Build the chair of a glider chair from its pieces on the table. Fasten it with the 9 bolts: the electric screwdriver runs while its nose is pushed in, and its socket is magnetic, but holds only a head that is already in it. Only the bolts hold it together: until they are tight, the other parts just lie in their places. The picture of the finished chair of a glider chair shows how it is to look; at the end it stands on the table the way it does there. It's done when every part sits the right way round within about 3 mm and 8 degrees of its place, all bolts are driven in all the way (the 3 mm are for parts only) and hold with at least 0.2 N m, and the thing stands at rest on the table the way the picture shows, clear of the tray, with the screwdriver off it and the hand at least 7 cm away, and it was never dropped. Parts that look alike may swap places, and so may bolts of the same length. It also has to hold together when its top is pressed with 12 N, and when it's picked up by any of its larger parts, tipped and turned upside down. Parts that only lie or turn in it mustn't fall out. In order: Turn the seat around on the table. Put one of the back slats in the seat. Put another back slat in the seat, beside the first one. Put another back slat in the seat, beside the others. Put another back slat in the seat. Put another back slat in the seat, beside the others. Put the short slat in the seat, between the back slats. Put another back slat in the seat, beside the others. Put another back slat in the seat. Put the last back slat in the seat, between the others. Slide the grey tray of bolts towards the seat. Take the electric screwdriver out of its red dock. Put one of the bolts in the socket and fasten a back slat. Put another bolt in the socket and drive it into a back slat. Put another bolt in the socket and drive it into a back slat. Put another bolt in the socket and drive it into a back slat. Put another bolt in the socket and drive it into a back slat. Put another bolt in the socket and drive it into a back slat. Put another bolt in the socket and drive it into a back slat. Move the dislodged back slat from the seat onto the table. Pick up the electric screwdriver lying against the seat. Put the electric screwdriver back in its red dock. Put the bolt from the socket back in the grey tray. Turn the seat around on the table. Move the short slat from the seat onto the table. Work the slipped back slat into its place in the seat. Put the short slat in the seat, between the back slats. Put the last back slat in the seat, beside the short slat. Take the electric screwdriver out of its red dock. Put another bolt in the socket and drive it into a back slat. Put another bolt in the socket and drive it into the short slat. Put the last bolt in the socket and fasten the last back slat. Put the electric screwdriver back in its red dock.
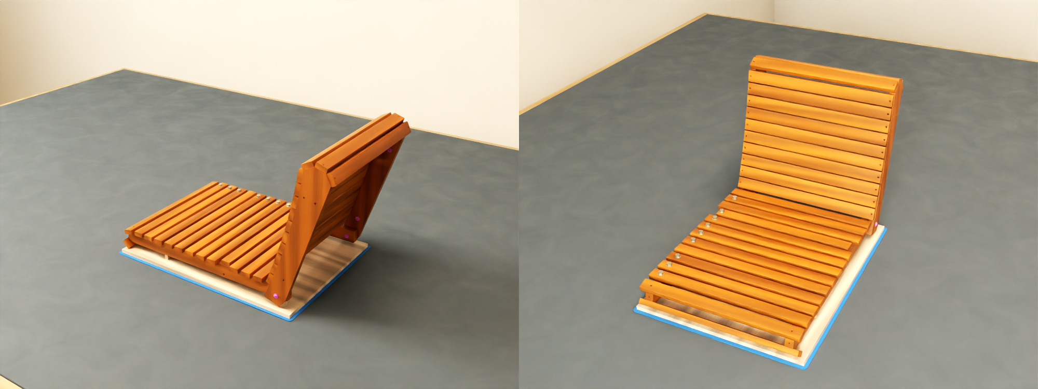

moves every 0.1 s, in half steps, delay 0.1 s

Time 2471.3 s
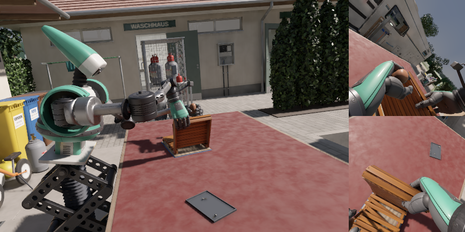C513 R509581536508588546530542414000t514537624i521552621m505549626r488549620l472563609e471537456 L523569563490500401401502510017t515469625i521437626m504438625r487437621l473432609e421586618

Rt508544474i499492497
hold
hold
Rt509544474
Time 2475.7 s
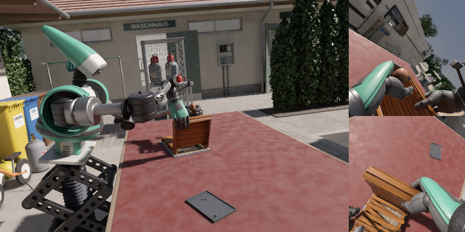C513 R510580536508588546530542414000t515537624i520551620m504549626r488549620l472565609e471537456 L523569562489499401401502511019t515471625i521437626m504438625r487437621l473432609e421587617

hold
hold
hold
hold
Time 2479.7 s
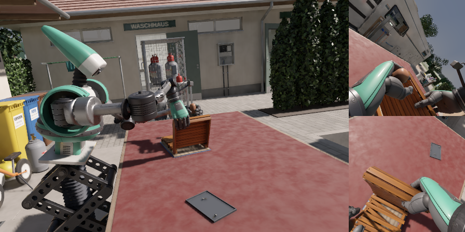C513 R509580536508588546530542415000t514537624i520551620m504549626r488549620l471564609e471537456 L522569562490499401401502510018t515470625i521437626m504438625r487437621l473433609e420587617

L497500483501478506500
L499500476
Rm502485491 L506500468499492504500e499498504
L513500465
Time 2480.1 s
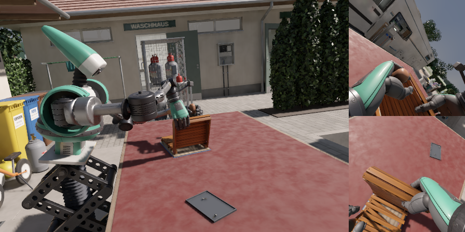C513 R509581536508588546530542415000t514537624i520551620m504549626r488549620l471564609e471537456 L523569561499500400400503501018t515471625i521437626m504438625r487437621l473432609e417588618

L515500469
L516500472
Rt509544474 L518500473
L518502476
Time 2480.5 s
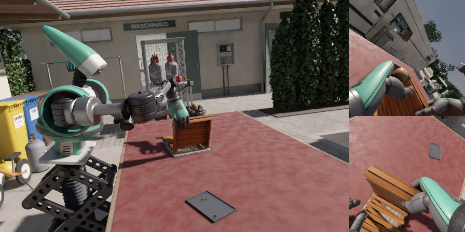C513 R510580535509588546529542414000t515537624i519553620m503550626r488549620l471563609e471537456 L527569558500500400400503500018t515471625i521437626m504438625r487437621l472433609e420588617

Ri501490496 L518502480
Ri501489496m502484490 L511502483
Rt505542475i500490497m502484491l501498500
R499496504
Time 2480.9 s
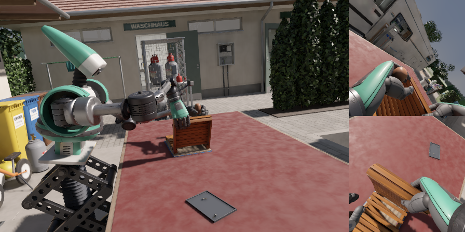C513 R510580535510588546529542414000t517539624i521554620m503550626r488548620l471562609e471537456 L530569557500500400400502500018t516471625i521437626m504438625r487437621l472433609e423587615

hold
Ri500488496
Ri501487495
hold
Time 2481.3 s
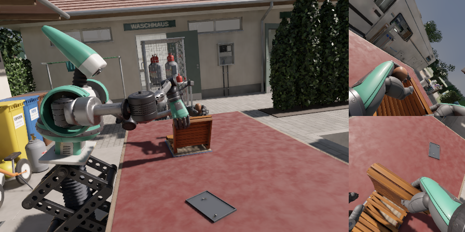C513 R510580535509588546528542414000t517539624i520555621m504550627r488548620l472561609e471537456 L531569556500500400400502500018t516471625i521437626m504438625r487437621l473434609e424587614

Ri500487495
Ri499488496l500499500
hold
hold
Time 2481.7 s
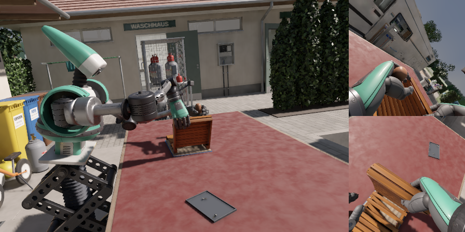C513 R510580535509588546528542414000t517539624i521555621m504550627r488548620l472561609e471537456 L531569556500500400400503500018t515471625i521437626m504438625r487437621l472434609e424587614

Ri499487495
Rm501484490l501499500
hold
hold
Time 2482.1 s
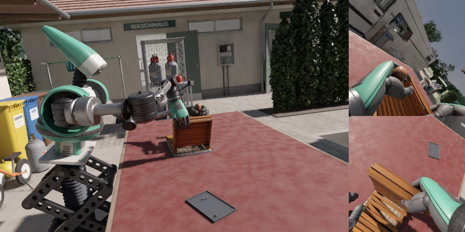C513 R510580535509588546528542414000t517539624i520555621m504550627r488548620l472560609e471537456 L531569556500500400400503500018t515471625i521437626m504438625r487437621l472434609e424587614

Rl500499500
hold
Rt504541475
hold
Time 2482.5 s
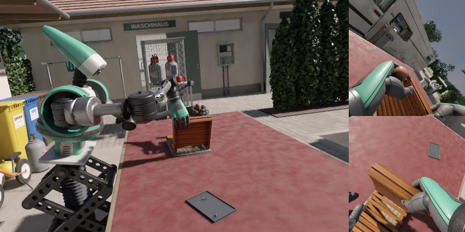C513 R510580535509588546528542414000t517539624i519555621m504550627r488548620l472559609e471537456 L531569556500500400400503500018t515471625i521437626m504438625r487437621l473434609e424587614

hold
hold
hold
hold
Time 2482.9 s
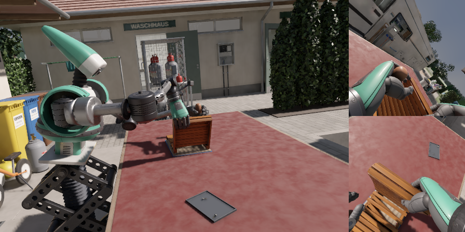C513 R510580535509588546528542414000t517539624i519555621m504550627r488548620l472559609e471537456 L531569556500500400400503500018t515471625i521437626m504438625r487437621l473434609e424587614

hold
hold
hold
Rl500499500
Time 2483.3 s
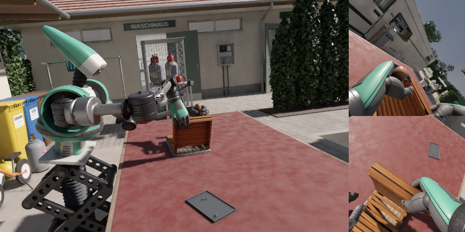C513 R510580535509588546528542414000t517539624i519555621m504550627r488548620l472559609e471537456 L531569556500499400400503500019t515471625i521437626m504438625r487437621l472434609e424587614

hold
Rt505542475i501489496m501484491l501498500
hold
hold
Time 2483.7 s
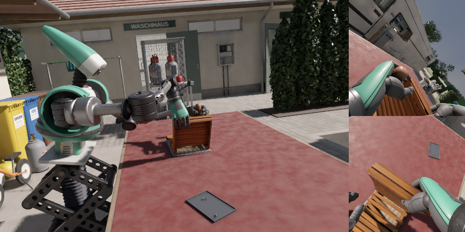C513 R510580535509588546528542414000t517539624i520555621m504550626r488548620l472559609e471537456 L531569556500499400400503500019t515471625i521437626m504438625r487437621l472434609e424587614

Rm501484491l501498500
hold
hold
hold
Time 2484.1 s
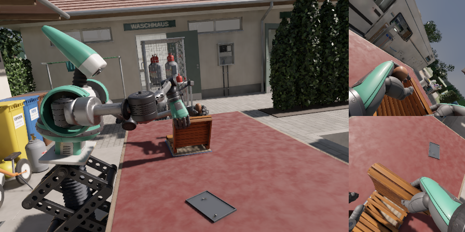C513 R510580535509588546528542414000t517539624i521554621m504550626r488548620l472559609e471537456 L531569556500499400400502500019t515472625i521437626m504438625r487437621l472434609e424587614

Rl500497499
R502498504
hold
Rl501499500
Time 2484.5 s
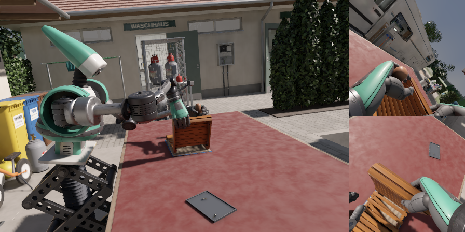C513 R510580535509588546528542414000t516539624i521555621m504550626r488548620l472557609e471537456 L531569556500499400400502500020t515473625i521437626m504438625r487437621l472435609e424587614

hold
hold
hold
hold
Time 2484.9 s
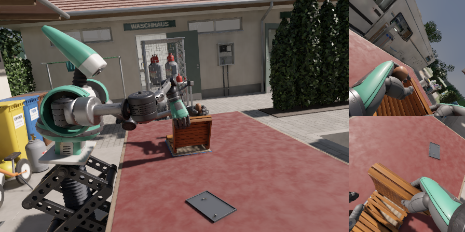C513 R510580535509588546528542414000t516539624i521555621m504550626r488548620l472558609e471537456 L531569556500499400400502500018t515470625i521437626m504438625r487437621l472434609e424587614

Rt506542474
hold
hold
hold
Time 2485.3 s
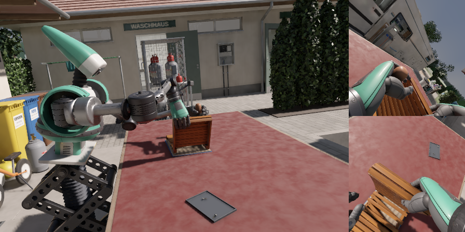C513 R510580535509588546528542414000t517539624i521555621m504550626r488548620l472558609e471537456 L531569556500499400400502500018t515470625i521437626m504438625r487437621l473434609e424587614

hold
hold
hold
hold
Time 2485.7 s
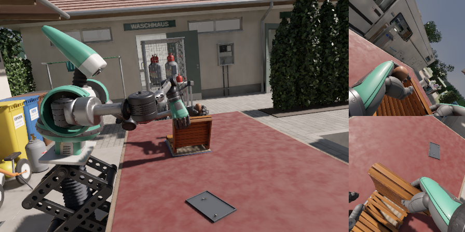C513 R510580535509588546528542414000t517539624i521555621m504550626r488548620l472558609e471537456 L531569556500498400400502500018t515471625i521437626m504438625r487437621l472434609e424587614

hold
hold
hold
hold
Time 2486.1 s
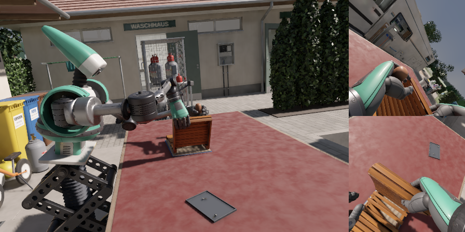C513 R510580535509588546528542414000t517539624i521555621m504550626r488548620l472558609e471537456 L531569556500498400400502500018t515471625i521437626m504438625r487437621l472434609e424587614

hold
hold
hold
hold
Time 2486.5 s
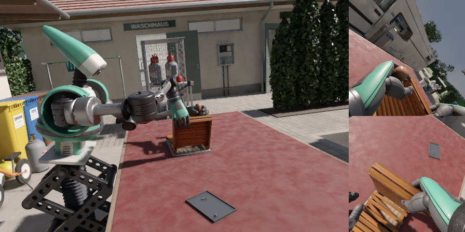C513 R510580535509588546528542414000t517539624i521555621m504550626r488548620l472558609e471537456 L531569556500498400400502500018t515470625i521437626m504438625r487437621l473434609e424587614

Rm502484490
hold
hold
hold
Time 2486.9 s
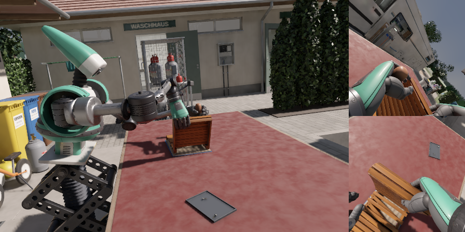C513 R510580535509588546528542414000t517539624i521555621m504550626r488548620l472558609e471537456 L531569556500498400400502500018t515471625i521437626m504438625r487437621l472434609e424587614

hold
hold
hold
Rt507542474
